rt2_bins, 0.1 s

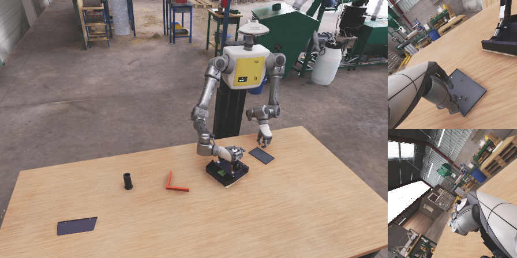R 719 -279 973, -9 100 2, 100 9 3, 0, tips 22 61 116, 21 38 76, 6 37 76, -10 34 69. L 538 -47 815, 1 -8 -100, -99 -13 0, 7, tips 17 -34 122, 19 -67 123, 7 -47 80, -11 -43 71. Base. Camera 1684 -879 1892, -78 24 -58, 27 96 4

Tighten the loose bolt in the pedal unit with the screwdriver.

0 128 128 127 128 128 128 255 128 128 128 128 128 128 128 128 128 128 128 128 128 128 128 128 128 128 239 128 128 128 128 128 128 128 128 128 128 128 128 128 128 128
